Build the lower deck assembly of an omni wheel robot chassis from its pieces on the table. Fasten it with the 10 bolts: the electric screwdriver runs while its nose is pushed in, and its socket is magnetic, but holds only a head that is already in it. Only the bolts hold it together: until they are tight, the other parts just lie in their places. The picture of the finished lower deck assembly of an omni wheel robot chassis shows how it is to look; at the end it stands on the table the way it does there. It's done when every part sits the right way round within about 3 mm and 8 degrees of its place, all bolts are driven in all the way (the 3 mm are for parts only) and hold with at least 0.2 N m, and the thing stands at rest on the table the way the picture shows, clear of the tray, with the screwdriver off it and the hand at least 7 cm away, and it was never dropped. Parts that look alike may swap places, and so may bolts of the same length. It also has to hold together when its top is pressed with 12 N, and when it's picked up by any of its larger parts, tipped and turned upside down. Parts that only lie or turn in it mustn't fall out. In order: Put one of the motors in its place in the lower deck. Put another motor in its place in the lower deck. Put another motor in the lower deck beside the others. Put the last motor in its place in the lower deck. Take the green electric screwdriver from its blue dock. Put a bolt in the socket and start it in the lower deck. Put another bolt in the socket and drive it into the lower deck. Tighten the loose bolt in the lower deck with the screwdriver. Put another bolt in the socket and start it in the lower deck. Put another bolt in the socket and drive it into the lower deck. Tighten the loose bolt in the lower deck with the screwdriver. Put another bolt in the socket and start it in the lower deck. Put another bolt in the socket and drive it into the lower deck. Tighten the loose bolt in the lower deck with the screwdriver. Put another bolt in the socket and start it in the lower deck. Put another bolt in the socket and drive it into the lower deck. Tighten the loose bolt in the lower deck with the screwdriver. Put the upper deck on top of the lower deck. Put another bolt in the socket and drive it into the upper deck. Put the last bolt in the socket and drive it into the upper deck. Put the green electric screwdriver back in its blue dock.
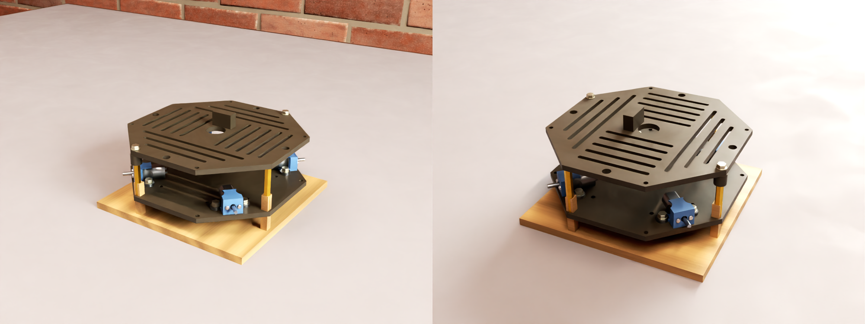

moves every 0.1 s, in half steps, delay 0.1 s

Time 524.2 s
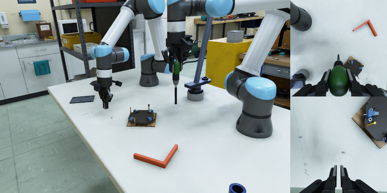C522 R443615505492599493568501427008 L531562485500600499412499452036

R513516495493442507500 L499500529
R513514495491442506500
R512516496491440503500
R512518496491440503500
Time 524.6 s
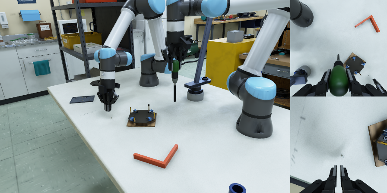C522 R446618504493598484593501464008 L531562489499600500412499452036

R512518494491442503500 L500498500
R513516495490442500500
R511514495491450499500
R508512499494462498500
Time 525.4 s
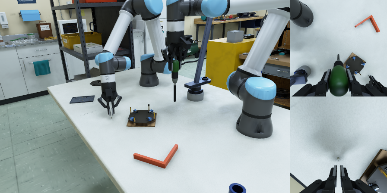C522 R449623503503597474599501516008 L531562489500600500412499452036

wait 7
R500502500
R500508500
R500510500
R500510500
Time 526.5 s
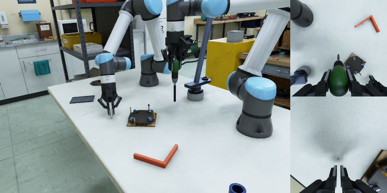C522 R449624503503597474599501516008 L531562489500600500412499452036

R499510502
R499510502
R500510500
R500510500
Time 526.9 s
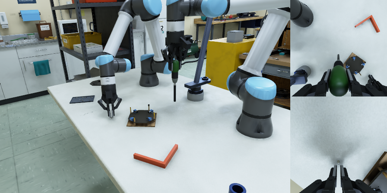C522 R449626503503597474599501516008 L531562489500600500412499452036

R500510500
R500510500
R500510500
R500506500
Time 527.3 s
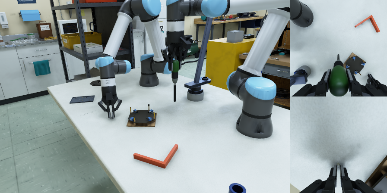C522 R449628503503597474599501516008 L531562489500600500412499452036

R500500500
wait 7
R500500500500500500492
hold
hold
hold
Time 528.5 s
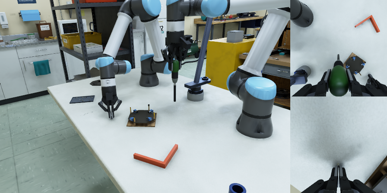C522 R449628503503597474599501516002 L531562489500600500412499452036

hold
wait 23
R500498500
R500488500
R500472500
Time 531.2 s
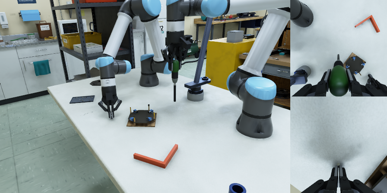C522 R449627503503597474599501516002 L531562489500600500412499452036

R490452500
R480438501503502500500
R477450501512512501500
R478472504520524502500 L497498500
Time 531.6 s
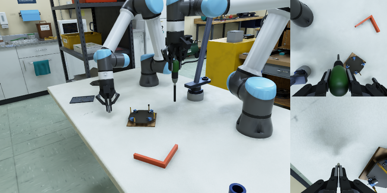C522 R445616503501598479600501509002 L531562489500600500412499452036

R481490503529536501500 L486498502
R481498503534544500500 L469498505
R481500503537548496500 L445500508
R481500504537550492500 L422500511
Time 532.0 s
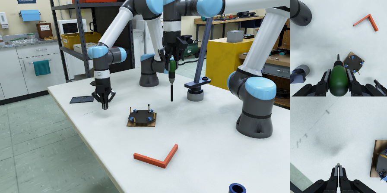C522 R441615504500600501598501480002 L524562490500600499412499452036

R483500503537550489500 L406500515
R483500503535548485500 L401500516
R483500503533548481500 L396502516
R483500503532550478500 L396502516
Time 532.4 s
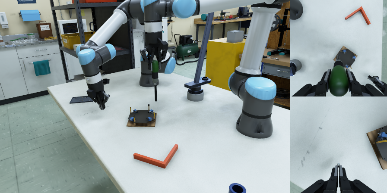C522 R438615505515596524584501446002 L502562494500600499412500452036

R482500502530550475500 L398502517
R483500500528550471500 L400500518
R484500501524550468500 L398500517
R484500501520550468500 L398500517
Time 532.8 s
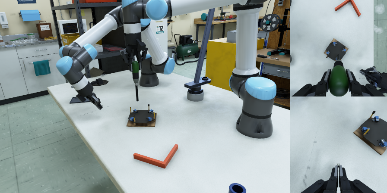C522 R434614505543584532558501418002 L479563497500600499412500452036

R483500500517550465500 L398500517
R484500499513550463500 L402500515
R484500499510550461500 L410504513502500501500
R482500497507550461500 L422508511
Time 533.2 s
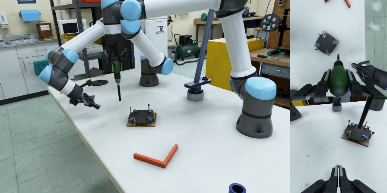C522 R430614505576563515519501402002 L456564501500600500412500452036

R481500496505550462500 L445514508
R483500496501546464500 L469520505
R488508496498532474500 L486514502
R497516498498518486500
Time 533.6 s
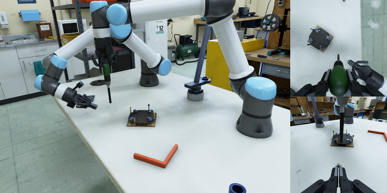C522 R428615505589546494493501400002 L449567502500600500412500452036

R518514498
R539510496498504499500
R559504492 L500498500
R571502493
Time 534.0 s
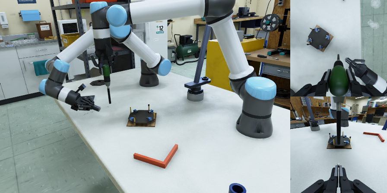C522 R436617504590543490489500401002 L449567502500600500412500452036

R563498493
R542498495
R521500498
hold
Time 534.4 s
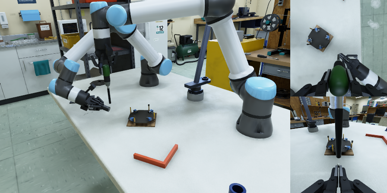C522 R446617503589544490489500401002 L449567502500600500412500452036

hold
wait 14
L500500500
L500506500
L499512502
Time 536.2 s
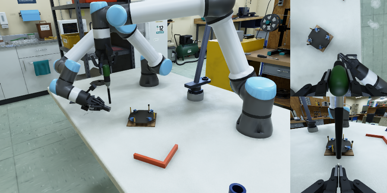C522 R446617503589544490489500401002 L449567502500600500412500452036

L499514502
L500514500
L501512498
R500498500 L500508500
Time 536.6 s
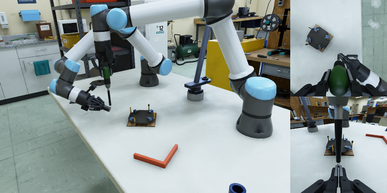C522 R446617503589544490489500401002 L449571502500600500412500452036

L500504500
L500502500
L500502500
L500502500500504500500
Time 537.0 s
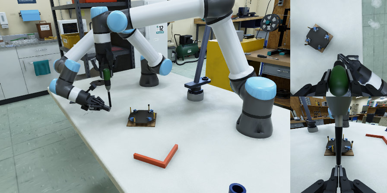C522 R446617503589544490489500401002 L449572502500600500412500452036

L500502500500520500500
L500500500500536500500
L500500500500544500500
L500500500500544500500
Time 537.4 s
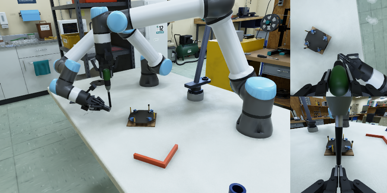C522 R446617503589544490489500401002 L449572502500600500405500470036

L500500500500544500500
L500502500500546500500
L500502500500546500500
L500502500500544500500
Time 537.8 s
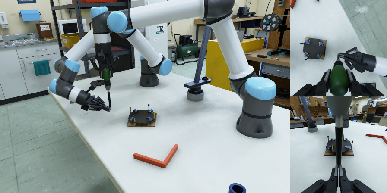C522 R446617503589544490489500401002 L449572502499600500400499505036

L500500500500544500500
L500500500500544500500
L500500500500544500500
L500498500500546500500
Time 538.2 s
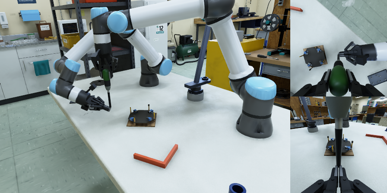C522 R446617503589544490489500401002 L449573502499600501409499542036

L500498500500544500500
L500498500500544500500
L500500500500544500500
L500500500500544500500
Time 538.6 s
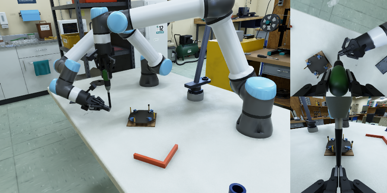C522 R446617503589544490489500401002 L449573502500600501426499568036

L500500500500546500500
L500500500500542500500
L500500500500524500500
L500500500500508500500
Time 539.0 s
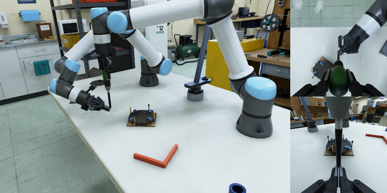C522 R446617503589544490489500401002 L449573502500600501451499587036

hold
hold
hold
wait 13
R500500500500500500514
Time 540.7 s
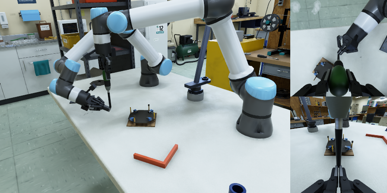C522 R446617503589544490489500401002 L449573502500600501452499588036

hold
R500500500500500500495 L500498500
L500486500
L502476501
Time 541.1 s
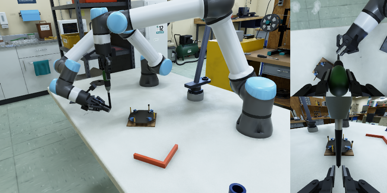C522 R446617503589544490489500401007 L449572502500600501452499588036

L512476504500496500500
R501500498500498500500 L529486508500488500500
R508498496500494500500 L552496512500480500500
R520498489502488501500 L571504518498472499500
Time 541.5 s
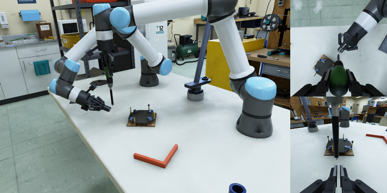C522 R447617502590544493492500400006 L458569504500600501442499582036

R535496481503476502500 L581506520498468499500
R548494473506466502500 L588506520500466500500
R563494473506462502500 L587506519500466500500
R574498478505464503500 L578510518501468498500
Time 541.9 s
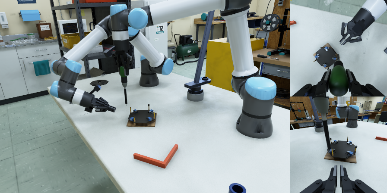C522 R459615497587546517517504401006 L477572509499600500423499564036

R576506492503478502500 L557520513501478498500
R575516508502490501500 L533532508500488500500
R561524513 L515536503
R548526511 L504530501501498498500
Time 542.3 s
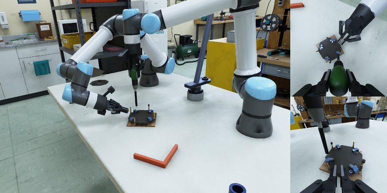C522 R474619498585546524524505403006 L483578510500600500418499557036

R531524507 L500518500
R517518504
R506514502
R500512500 L500498500
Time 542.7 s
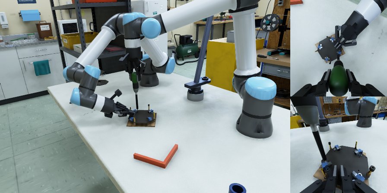C522 R477623498585546524524505403006 L483580510500600501418500557036

R500510500
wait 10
R499510502
hold
hold
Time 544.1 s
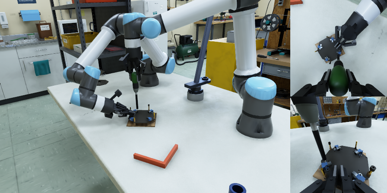C522 R477623499586545524524505403006 L483580510500600501418500557036

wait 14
L498500499
L498502499
L500504497
L501504498
L500504500
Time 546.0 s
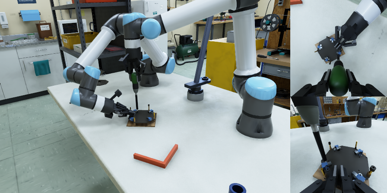C522 R477623499586545524524505403006 L483581510500600501418500557036

L500502500
hold
hold
hold
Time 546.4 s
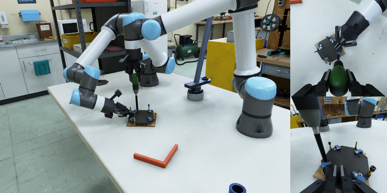C522 R477623499586545524524505403006 L483582510500600501418500557036

hold
hold
hold
L500500500
L500502500
hold
L500500500
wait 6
L500500500
hold
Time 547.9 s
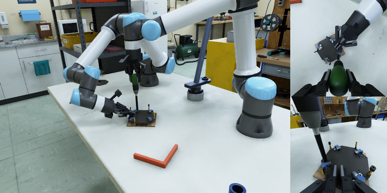C522 R477623499586545524524505403006 L483582510500600501418500557036

L500500500
L500502500
hold
hold
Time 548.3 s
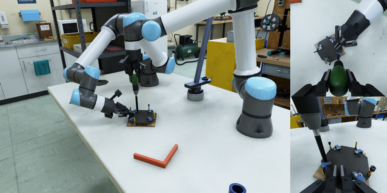C522 R477623499586545524524505403006 L483583510500600501418499557036

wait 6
L500502500
L500508500
L500512500
L500510500
L500508500
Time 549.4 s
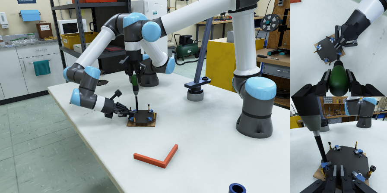C522 R477623499586545524524505403006 L483583510500600501418499557036

hold
hold
hold
hold
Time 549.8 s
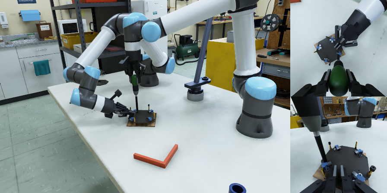C522 R477623499586545524524505403006 L483583510500600501418500557036

hold
hold
hold
L500504500
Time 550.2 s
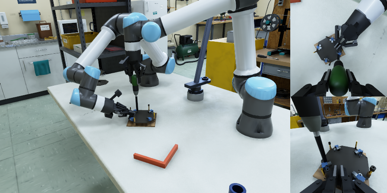C522 R477623499586545523524505403006 L483584510500600501418499557036

L500500500
L500498500
hold
hold
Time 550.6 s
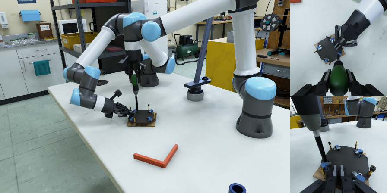C522 R477623499586545523524505403006 L483583510500600501418500557036

hold
hold
hold
hold
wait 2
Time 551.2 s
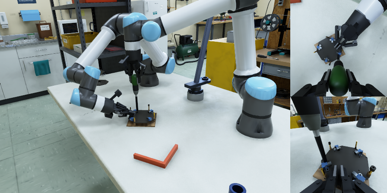C522 R477623499586545523524505403006 L483583510500600501418500557036

hold
hold
L500498500
L500492500
L500490500
